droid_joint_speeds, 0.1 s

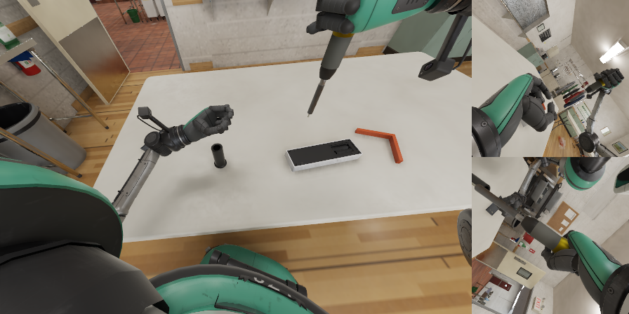R joints 62 22 -22 104 106 -71 -121, 499 27 430, 57 81 -10, -82 57 -7, 0, tips 36 65 102, 19 35 71, 5 34 70, -9 31 66, -22 30 63. L joints -7 25 11 118 122 -52 12, 425 156 226, -7 -98 20, -100 6 -7, 1, tips 17 -35 106, 18 -59 108, 6 -43 74, -10 -40 66, -22 -39 59. Torso joints 220. Base. Head 20 46. Camera 140 27 500, 54 24 -81, 34 -94 -5

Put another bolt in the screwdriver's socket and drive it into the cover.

[-0.28, 0.23, 0.23, -0.08, 0.00, -0.05, -0.25, 1.00, 0.000, 0.000, 0.000, 0.000, 0.000, 0.000, 0.000, 0.000, 0.000, 0.000, 0.000, 0.000, 0.000, 0.000, 0.000, -0.10, 0.43, 0.29, -0.08, -0.27, -0.06, 0.09, 0.99, 0.000, 0.000, 0.000, 0.000, 0.000, 0.000, 0.000, 0.000, 0.000, 0.000, 0.000, 0.000, 0.000, 0.000, 0.000, 0.003, 0.000, 0.000, 0.00, 0.00, 0.00]
